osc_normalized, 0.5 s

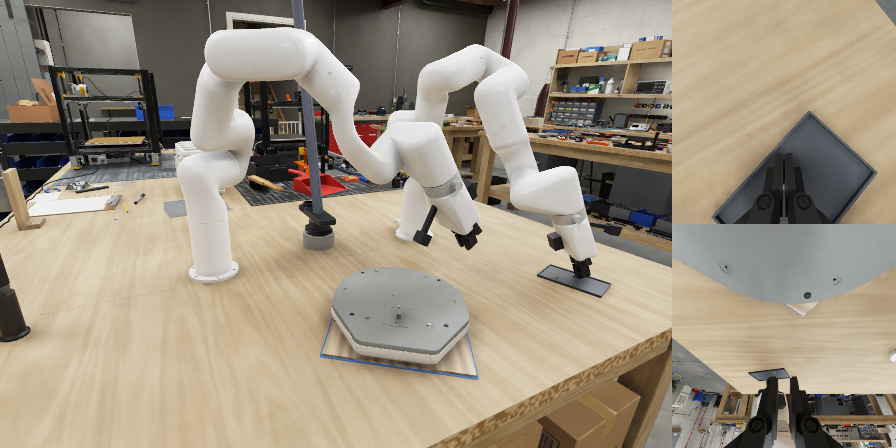R 435 168 160, 0 56 -83, -100 0 0, 11. L 492 542 32, 21 35 -91, 86 -51 0, 2. Camera 978 -419 456, -84 41 -34, 43 90 2

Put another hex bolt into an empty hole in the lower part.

[0.005, 0.018, -0.022, 0.000, 0.000, 0.000, 0.74, -0.027, -0.183, 0.260, -0.123, 0.041, 0.076, 0.99]
